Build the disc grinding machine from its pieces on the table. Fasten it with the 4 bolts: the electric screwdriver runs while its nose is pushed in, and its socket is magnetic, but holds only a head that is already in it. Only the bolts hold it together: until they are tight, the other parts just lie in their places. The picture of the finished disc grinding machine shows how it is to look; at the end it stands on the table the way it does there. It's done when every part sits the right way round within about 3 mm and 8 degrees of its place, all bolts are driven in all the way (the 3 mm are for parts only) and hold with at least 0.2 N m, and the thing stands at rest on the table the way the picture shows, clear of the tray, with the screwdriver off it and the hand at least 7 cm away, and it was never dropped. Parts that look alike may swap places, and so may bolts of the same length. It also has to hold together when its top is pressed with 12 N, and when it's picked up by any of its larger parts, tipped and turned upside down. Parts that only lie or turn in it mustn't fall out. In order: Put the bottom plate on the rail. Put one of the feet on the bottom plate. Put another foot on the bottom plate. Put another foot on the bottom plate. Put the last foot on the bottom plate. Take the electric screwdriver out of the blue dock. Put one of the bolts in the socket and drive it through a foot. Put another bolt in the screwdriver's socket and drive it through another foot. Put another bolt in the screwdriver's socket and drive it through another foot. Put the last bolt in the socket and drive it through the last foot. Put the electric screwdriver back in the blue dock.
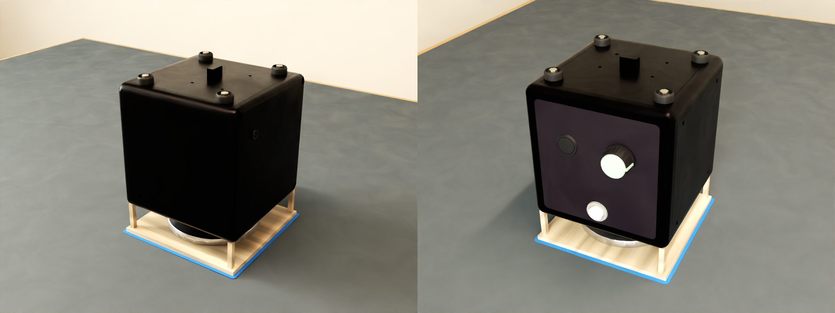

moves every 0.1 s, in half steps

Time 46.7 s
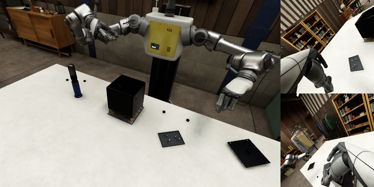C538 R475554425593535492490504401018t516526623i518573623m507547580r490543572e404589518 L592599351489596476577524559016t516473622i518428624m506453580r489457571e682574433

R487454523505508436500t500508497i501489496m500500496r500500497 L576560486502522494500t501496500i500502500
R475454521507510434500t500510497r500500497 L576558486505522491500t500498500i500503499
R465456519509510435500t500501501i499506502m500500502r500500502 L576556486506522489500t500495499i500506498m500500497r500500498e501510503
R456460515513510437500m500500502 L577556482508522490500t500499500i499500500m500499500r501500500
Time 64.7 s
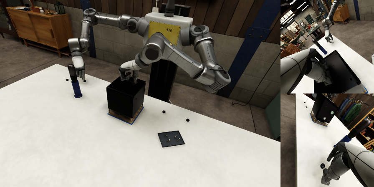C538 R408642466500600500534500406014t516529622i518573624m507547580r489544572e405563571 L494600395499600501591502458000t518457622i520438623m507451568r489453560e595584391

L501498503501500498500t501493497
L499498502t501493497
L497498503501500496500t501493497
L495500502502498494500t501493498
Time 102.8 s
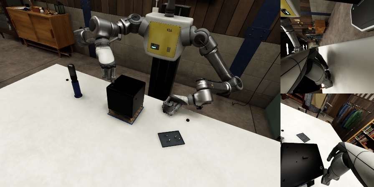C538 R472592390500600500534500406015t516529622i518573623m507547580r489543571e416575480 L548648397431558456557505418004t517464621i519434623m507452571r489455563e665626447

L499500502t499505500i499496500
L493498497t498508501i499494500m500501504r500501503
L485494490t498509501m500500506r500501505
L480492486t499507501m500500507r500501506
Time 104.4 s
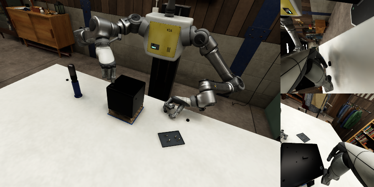C538 R472592389500600500534500406015t516529622i518573623m507547580r489543571e416575480 L550646391432558456557505418015t516472622i518428623m507453580r489456571e665624444

L504476506
L502476505
L500480504
hold
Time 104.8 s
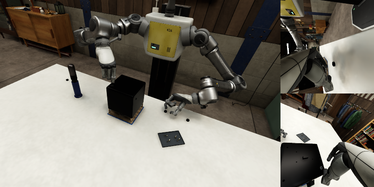C538 R472592389500600500534500406015t516529622i518573623m507547580r489543571e416575480 L550641392432559457557505418015t516472622i518428623m507453580r489456571e666622443

hold
hold
hold
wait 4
L499494502503500497500
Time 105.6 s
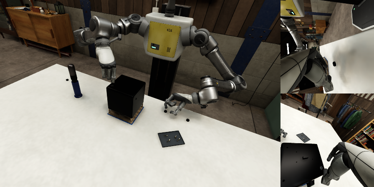C538 R472592389500600500534500406015t516529622i518573623m507547580r489543571e416575480 L550641392432559457557505418015t516472622i518428623m507453580r489456571e666622443

L500488500509498493500
L497482501520496486500
L495474502531494480500
L495468502538490472500
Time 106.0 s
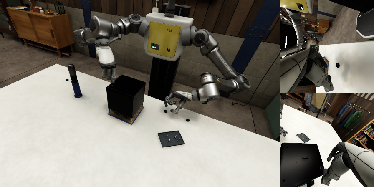C538 R472592389500600500534500406015t516529622i518573623m507547580r489543571e416575480 L550637392442574466561512422015t516472622i518428623m507453580r489456571e665617436

L494468504543486465500
L494474504544484463500
L493484506542480462500
L494498511536476462500
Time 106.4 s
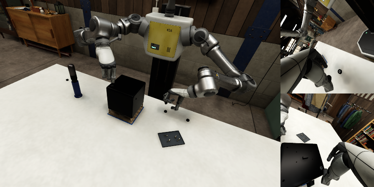C538 R472592389500600500534500406015t516529622i518573623m507547580r489543571e416575480 L550634394470594487575515436015t516472622i518428623m507453580r489456571e659607422

L493512512532472461500
L494522511524472464500
L495528509515474471500
L498524506508482479500
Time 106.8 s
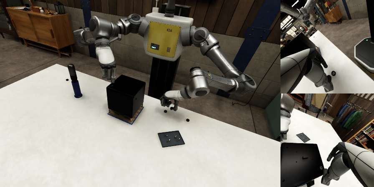C538 R472592389500600500534500406015t516529622i518573623m507547580r489543571e416575480 L550640397496600499589504454015t516472622i518428623m507453580r489456571e653604415

L499516504504490489500
L499506502501494496500
hold
L499498502498500499500
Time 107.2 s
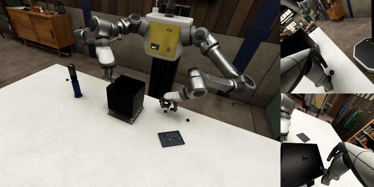C538 R472592390500600500534500406015t516529622i518573623m507547580r489543571e416575480 L550642396499600500590501457015t516472622i518428623m507453580r489456571e652605415

hold
hold
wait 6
L499500504
L499504504
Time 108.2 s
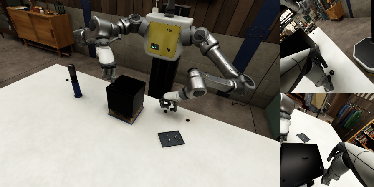C538 R472592389500600500534500406015t516529622i518573623m507547580r489543571e416575480 L550642397499600500590500457015t516472622i518428623m507453580r489456571e651605415

L498508506
L496514509
L496518509
L497518507
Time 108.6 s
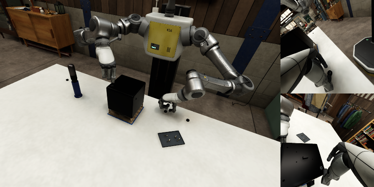C538 R472592389500600500534500406015t516529622i518573623m507547580r489543571e416575480 L550645398499600500590501457015t516472622i518428623m507453580r489456571e651607415

L500516504
L499514502
L499510502
L499504502
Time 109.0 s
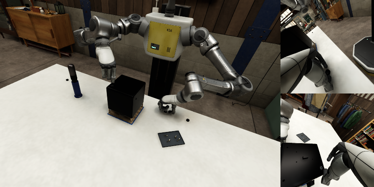C538 R472592389500600500534500406015t516529622i518573623m507547580r489543571e416575480 L549649398500600500590500457015t516472622i518428623m507453580r489456571e651608416

hold
hold
hold
hold
hold
hold
hold
L499500502
L499502502
hold
Li500499501
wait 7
Lt501496500i500503501
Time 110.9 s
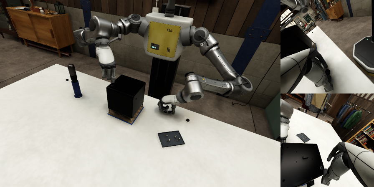C538 R472592390500600500534500406015t516529622i518573623m507547580r489543571e416575480 L549649398499600500590501457015t516472622i518428623m507453580r489456571e651609416

Lt501495500i500504500
Lt501495500i501505500
L501502503t501495500i501505500
Lt501495500i501504500
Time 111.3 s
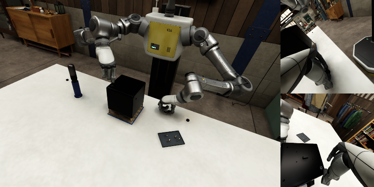C538 R472592390500600500534500406015t516529622i518573623m507547580r489543571e416575480 L549649398499600500590501457007t517466622i519433623m507453580r489456571e651609417

Lt501495500i500504501
Lt500499500i500504501
Lt500498499i500502499
Lt500496498i500504498m500500497r500500497
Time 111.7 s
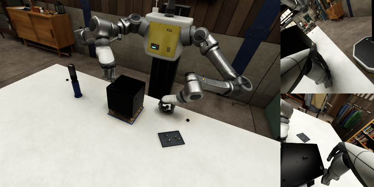C538 R472592390500600499534499406015t516529622i518573623m507547580r489543571e416575480 L549649398499600500590501457003t517464622i519435624m507453580r489456571e651609417

Lt500495498
Lt500495499m500500496r500500497
Lt500495499m500500497r500500497
Lt500495499m500500497r500500497
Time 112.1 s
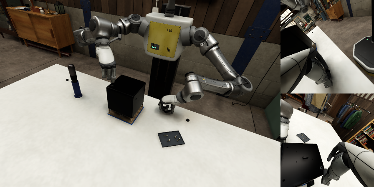C538 R472592390500600500534500406015t516529622i518573623m507547580r489543571e416575480 L549649398499600500590501457003t517463622i519435623m507453576r489456567e651609417

Lt500495499i501504499m500500497r500500497
L502502501t500495499m500500497r500499497
Lt500495499m500500497
Lt500496499m500500497r500499498
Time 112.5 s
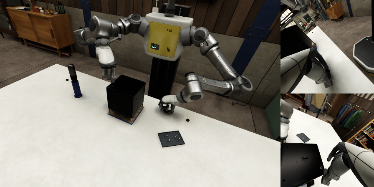C538 R472592390500600499534499406015t516529622i518573623m507547580r489543571e416575480 L549649398499600500590501457002t518462622i519435623m507453572r489456563e651609417

Lt500496498m500499498r500499498
Lt500496498r500499499
Lt500496499
Lt500495499
Lt500495499
L502500501t500495499
L500496500t500496499
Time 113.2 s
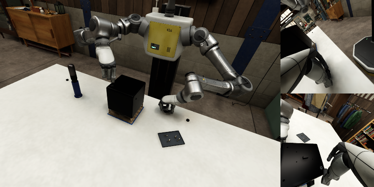C538 R472592390500600500534500406015t516529622i518573623m507547580r489543571e416575480 L549649398499600500590501457003t518462622i519435623m507452570r489454562e651609417

L499488502t500496498
L499480502t500496498
L501478503t500495498i500505498
L501478503t500495499
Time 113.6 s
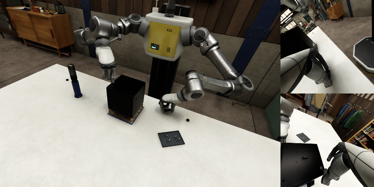C538 R472592389500600500534500406015t516529622i518573623m507547580r489543571e416575480 L549646398499600500590500457003t518462622i519435624m507452570r489454562e651607416

L501484503t500495499
L499492502t500495498i501505498
Lt500495498
Lt500495498
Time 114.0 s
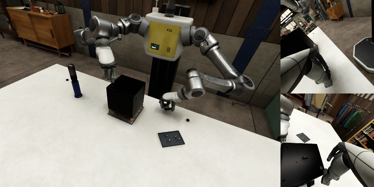C538 R472592389500600500534500406015t516529622i518573623m507547580r489543571e416575480 L549644398499600500590500457003t518462622i519435623m507452570r489454562e651606415

Lt500495498
Lt500495498
Lt500495498
Lt500495498
Lt500495498
Lt500495499
Lt500495499
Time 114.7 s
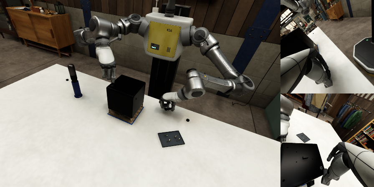C538 R472592389500600500534500406015t516529622i518573623m507547580r489543571e416575480 L549644398499600500590500457003t518463622i519435623m507452570r489454562e651606415

Lt500495498
Lt500495498
Lt500495498
Lt500495498
Lt500495498
Lt500495498
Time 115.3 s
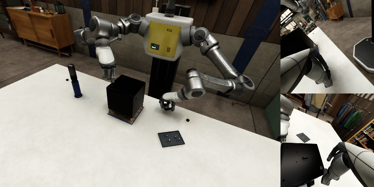C538 R472592389500600500534500406015t516529622i518573623m507547580r489543571e416575480 L549644398499600500590500457003t517463622i519435623m507452570r489454562e651606415

Lt500495498
Lt500495498
Lt500495498
R501498509 L499490502t500495498
R499496519 L496480500t500495499e489502494
R491494535501500498500 L490464498t500495499
